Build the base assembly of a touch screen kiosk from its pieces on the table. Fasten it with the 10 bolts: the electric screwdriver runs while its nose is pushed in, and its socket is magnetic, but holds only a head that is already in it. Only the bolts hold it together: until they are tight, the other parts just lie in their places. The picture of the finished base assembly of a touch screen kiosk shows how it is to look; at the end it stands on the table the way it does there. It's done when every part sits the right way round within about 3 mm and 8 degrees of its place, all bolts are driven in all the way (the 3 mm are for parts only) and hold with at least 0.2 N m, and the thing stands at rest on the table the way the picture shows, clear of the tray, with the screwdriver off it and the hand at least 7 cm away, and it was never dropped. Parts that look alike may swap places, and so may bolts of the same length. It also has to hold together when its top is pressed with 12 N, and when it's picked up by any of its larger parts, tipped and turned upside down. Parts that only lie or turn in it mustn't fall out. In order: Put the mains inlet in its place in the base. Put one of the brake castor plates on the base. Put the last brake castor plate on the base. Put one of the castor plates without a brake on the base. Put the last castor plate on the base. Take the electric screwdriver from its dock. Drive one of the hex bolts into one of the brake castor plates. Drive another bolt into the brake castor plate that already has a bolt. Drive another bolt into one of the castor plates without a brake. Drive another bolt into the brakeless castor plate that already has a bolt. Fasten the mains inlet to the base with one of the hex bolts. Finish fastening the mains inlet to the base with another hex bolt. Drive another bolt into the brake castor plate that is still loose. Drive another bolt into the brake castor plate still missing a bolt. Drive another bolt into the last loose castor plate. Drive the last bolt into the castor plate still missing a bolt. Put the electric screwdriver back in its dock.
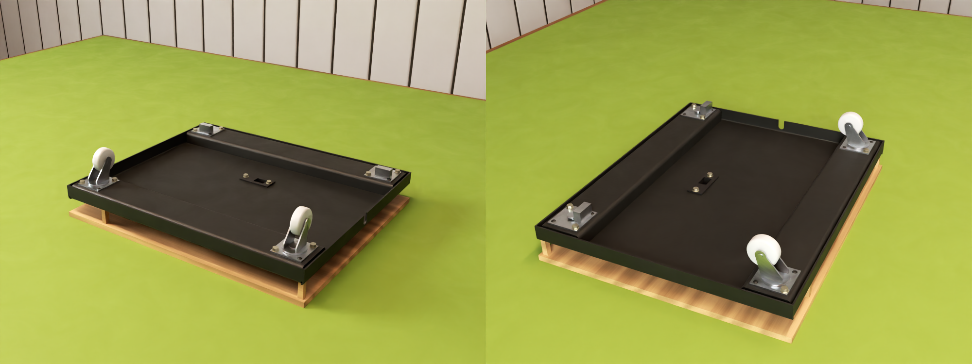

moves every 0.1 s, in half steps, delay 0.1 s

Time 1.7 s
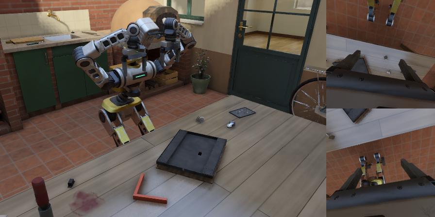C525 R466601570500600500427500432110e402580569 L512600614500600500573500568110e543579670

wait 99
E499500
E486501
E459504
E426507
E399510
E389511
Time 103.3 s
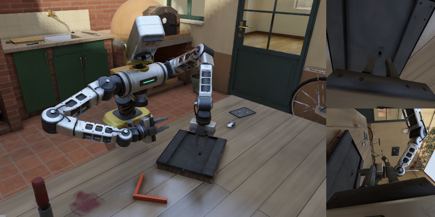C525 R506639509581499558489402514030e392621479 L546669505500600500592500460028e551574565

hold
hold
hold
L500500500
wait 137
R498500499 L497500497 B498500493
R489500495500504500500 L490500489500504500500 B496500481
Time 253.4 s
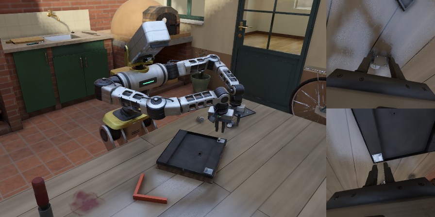C525 R572661526512596524408501540018e495618503 L605684585499600500590500456048e580608649

L499502502500502500464
L499502502500500500500
hold
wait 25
R498500499500502500504 L500500500
R489496498502514501500 L500488500
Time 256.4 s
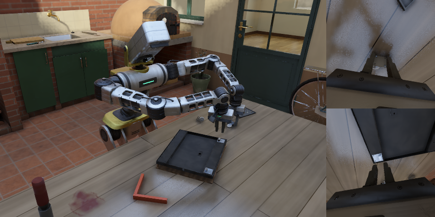C525 R572661526512596524409501540018e495618503 L605685585500600500589500455033e580608649

R480490494505528503505 L498474496
R467486489510544506500 L484460480494500506500
R456484484515556507500 L468454465487502513500
R449482484516564508500 L446462447480502520500
R446478485518566509500 L429474433477502526500
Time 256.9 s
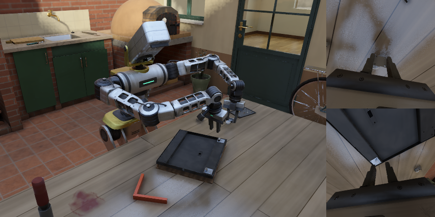C525 R564657524517595527429493571027e488621494 L600676580493600494589503454033e580607650

R447478483520568510500 L421480426476502527500
R448478481521568511506 L421478424473502528500
R450478482523566512500 L422478425472504530500
R449478484525566513500 L424478426472504530500e509494478
R449478484527566513497e444520472 L424478426473502528500
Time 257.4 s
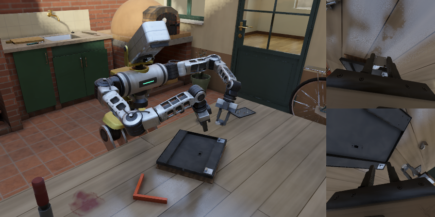C525 R549651519527591531485472595033e472625481 L579670560468590471585514450033e582607646

R447480483527564513500 L423476427473502528500
R446480485528562515500 L423476427471502527500
R448478486528562515500 L423474427471502527500
R449480484529560514500 L423474430471502527500
R451482483529556514500 L423476430471502527500
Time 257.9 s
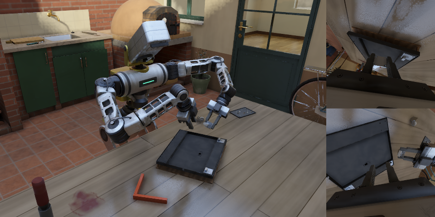C525 R535645515536587535543451576030e456629473 L558663541447570452580522444033e585607638

R461484487525544513500 L425476429471500527500
R474490493518532509500 L426474427473500528500
R488494497508518505500 L429474429473500528500
R496498500 L433474434472500525500
L446480447477500521500
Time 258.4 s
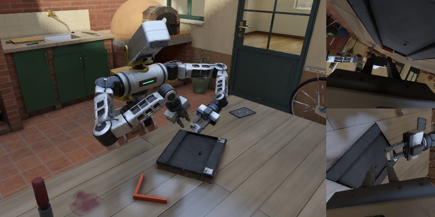C525 R527642512540584537567445550030e445630471 L538657522432541439573526437033e587615626

L461486461484500514500
L480492480490500508500
hold
hold
hold
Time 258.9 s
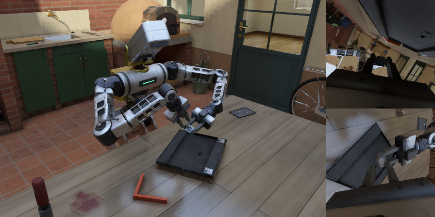C525 R527642512540584537567446550030e445630471 L531654515429528435570526434033e587623619

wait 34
R503504502501500498500
R510512504
R515520507504500498500
R515524510
R514522511
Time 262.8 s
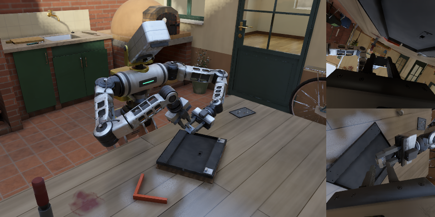C525 R529645513541583538567444549030e446632471 L531654515429528435570526434033e587623619

R512518510501500498500
R507514507
R504512505
R503506502500500500470
hold
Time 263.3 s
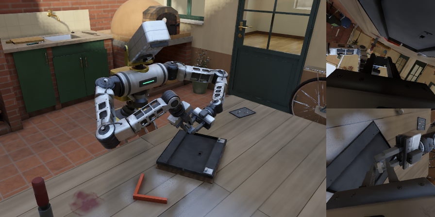C525 R532649516542582539566443549030e447635472 L531654515429528435570526434033e587623619

R500500500
L498500499
hold
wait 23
L500500500500500500515
hold
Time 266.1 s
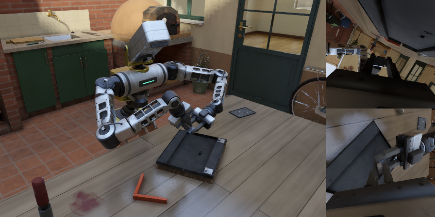C525 R532650516542582539566443549015e447635472 L531654515429528435570526434033e587623619

hold
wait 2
L507498504
L516494512
L529490525
L537488535
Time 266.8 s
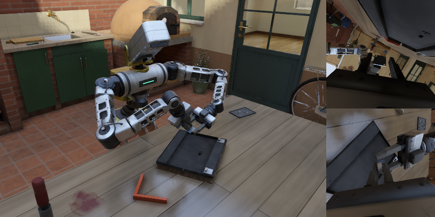C525 R532650516542582539566443549015e447635472 L532654516429528435570526434048e587623621

L548490544
L555494551
R498502496492490497500 L549496545
R494506491484474495500 L538496534
R491510485478458491500 L519500519
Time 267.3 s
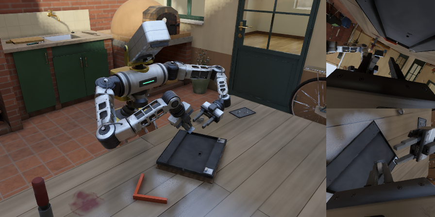C525 R532650515541582539564443552015e447635472 L545651528429528435571526434048e585620634

R487512483473446487500
R484514480470438488500 L500500500
R485514479470434488500
R485514479470430488500
R484512480473430487500
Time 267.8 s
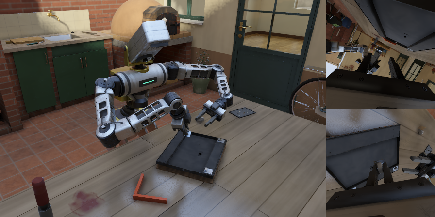C525 R529653511532587536529454584015e448632472 L548651530429528435570526434048e585620636

R484512480474430488500
R484512476476430489500
R483512478478428491500
R484514480479426492500
R484514480482426491500
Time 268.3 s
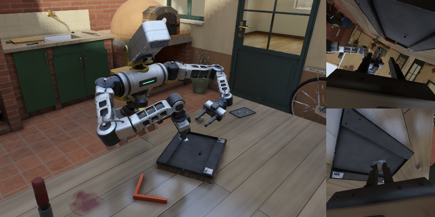C525 R524657505518593531458479588015e448630471 L548651530429528435570526434048e585620636

R485512479484426492500
R483512478485426493500
R485512479487426494500
R485512479489426495500e500478496
R482510479490424496500
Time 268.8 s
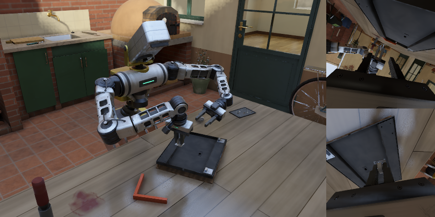C525 R520660499506597525410494543015e450629471 L548651530429528435570526434048e585620636

R482512479495424497500e499472494
R483514478497424498500
R484510476497426498500e502476497
R484510480498424499500e502470497
R484510480500424500500
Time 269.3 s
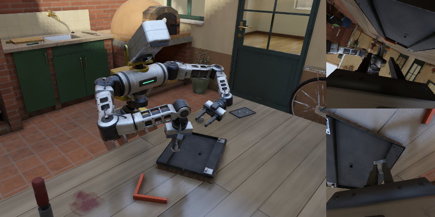C525 R515664493492598519404498474015e450622470 L548651530429528435570526434048e585620636

R485512479503424502500e506476499
R484512480505426503500
R484508480505430503500e504480500
R486508484505442503500e504476500
R491506487506458502500
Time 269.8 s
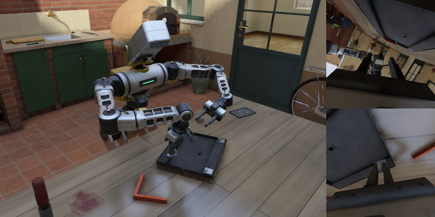C525 R511667487480597512443498418015e451616470 L548651530429528435570526434048e585620636

R497506493503476502500
R499500497
hold
hold
R500500500
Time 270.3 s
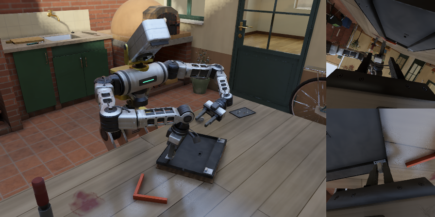C525 R510667486476597510460500408015e452614470 L548651530429528435570526434048e585619636

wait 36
R492504502
R481510507
R473518513500502500500
R469522516
R476518511500502500500
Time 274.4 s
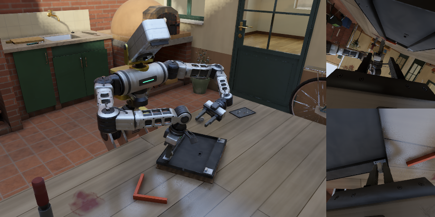C525 R506670487476597510460500408015e449615469 L548651530429528435570526434048e585619636

R488510504
R496504502
hold
hold
hold
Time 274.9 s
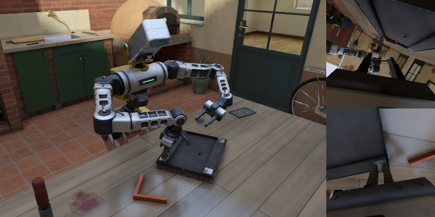C525 R503672489476597510459500409015e446617469 L548651530429528435570526434048e585619636

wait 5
R500502500
R500504500
R498504499
R498504499
R498504499
R500504500
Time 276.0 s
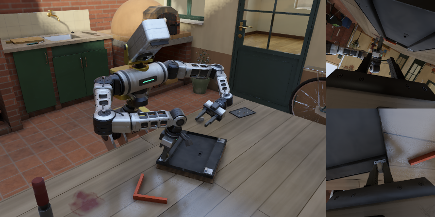C525 R503673489476597510459500409015e445617469 L548651530429528435570526434048e585619636

R500506500
R500508500
R500500500
hold
hold
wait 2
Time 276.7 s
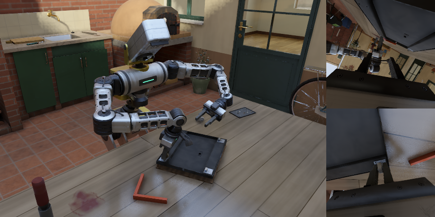C525 R503673489476597510459500409015e445617469 L548651530429528435570526434048e585619636

hold
hold
hold
hold
hold
R500502500
R500504500
hold
hold
R501504503
hold
hold
R501504503
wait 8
R500504500500500500500
R500502500
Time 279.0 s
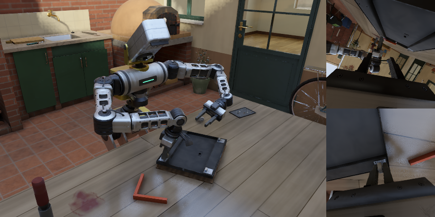C525 R503673489476597510459499409015e446617469 L548651530429528435570526434048e585619636

R499502497
hold
R498502499500500500514
R498502499500500500511
hold
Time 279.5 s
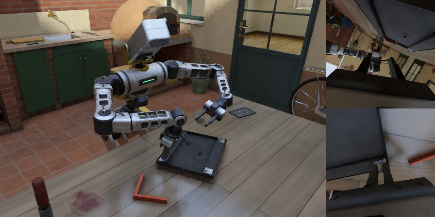C525 R503673489476597510459499409017e446617469 L548651530429528435570526434048e585619636

hold
R502496501
R503488499
R504476498
R505458496
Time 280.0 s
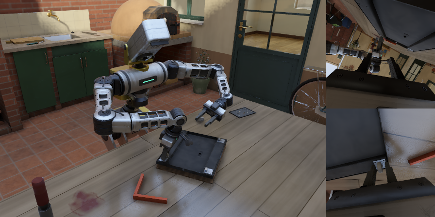C525 R503672489476597510459499409026e446617469 L548651530429528435570526434048e585619636

R507446497e507462500
R506448499e506454499
R504458498
R501478498
hold
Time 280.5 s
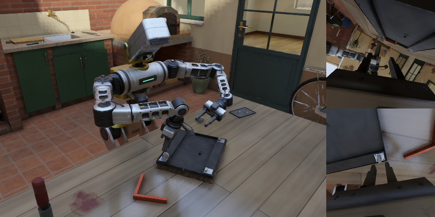C525 R504661488476597510459499409026e447609468 L548651530429528435570526434048e585619636

hold
hold
hold
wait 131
L500504514500506496500
L502512534500512488500
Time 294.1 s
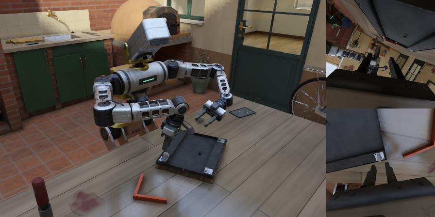C525 R504659488476597510459499409026e447608468 L548651531429528436570526434048e585619636

L505518560500520478500
L504522580499530471500
L505528593500536469500
L503532599500538469500
L504532602499540468500
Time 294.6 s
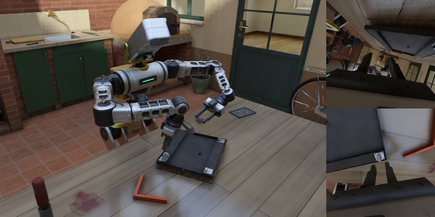C525 R504659488476597510459499409026e447608468 L549657550424545454556511418048e582615644

L506532603499542471500
L506532603500544474500
L504530602502546475500
L505528600501546477500
L506528599500544481500
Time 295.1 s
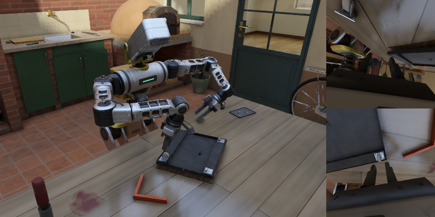C525 R504659488476597510459499409026e447608468 L550664575425563480526500403048e577613654

L506528591501542484500
L506524580501538487500
L506518561502530489500
L505512544502522494500
L501506524502512497500
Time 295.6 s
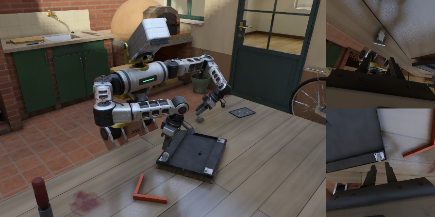C525 R504659488476597510459499409026e447608468 L552671597432573505491499400048e573611661

L499502509501504498500
hold
hold
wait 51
L500504500
L503516499
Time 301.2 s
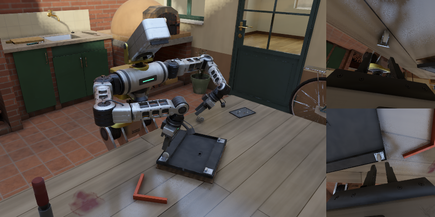C525 R504659488476597510459499409026e447608468 L552672600433574510486500401048e572611662

L503526499
L502534501
L499536502
L497530501
L496522500
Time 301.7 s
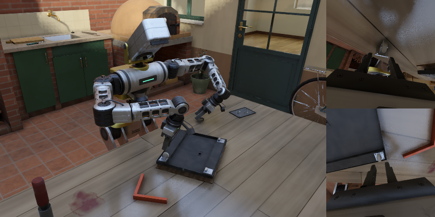C525 R504659488476597510459499409026e447608468 L552679600433574510486500401048e573612661

L498514499
L498510499500498500460
L500506500500498500460
L500502500500500500464
hold
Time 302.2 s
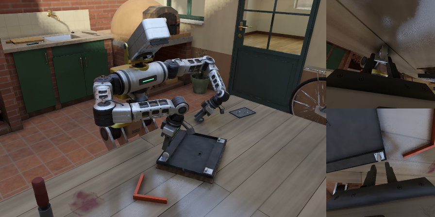C525 R504659488476597510459499409026e447608468 L552682600433574509486500401033e574613660

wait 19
R506496506500504496508 L500494500
R517488518506512487500 L500482500
R531474534513522475508 L498468489491506499500
R547462549519532462500 L492458471479516499500
R561454557525538457500 L489460450465528499500
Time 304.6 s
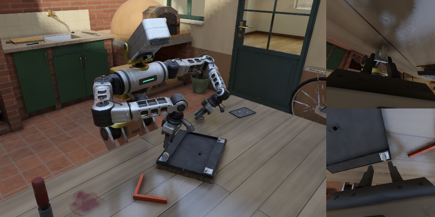C525 R508656492486598516452507413042e445608468 L552679599434574508484497401033e573612661

R565450562531540455500 L485472434452540498500
R562452558532538457500e472510496 L483480423444546498500
R551456551531534463500 L481482422443546497500e524508463
R539462539525526471500 L481484422444546495500
R530472528518518478500 L482484420444546491500
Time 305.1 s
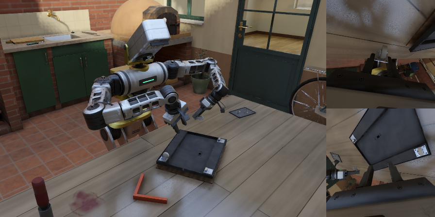C525 R523644507532587537436549440042e438611467 L548671582437577499451459423033e578614653

R520486517511510486500 L482486420445548489500
L484484421445548486500
L483484423445548486500
R500500500500500500500 L483482423448548486500e517502447
L484480421450548482500
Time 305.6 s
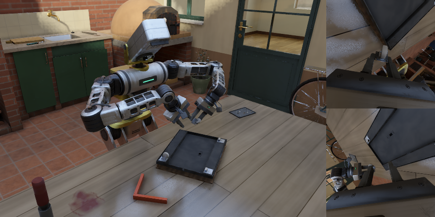C525 R528640511545579541437561451042e436612467 L543667561442580485423440480033e584616640

L484480421449548480500
L484482421449548480500
L485484422450548478500
L487482420449548475500
L487480420451548473500
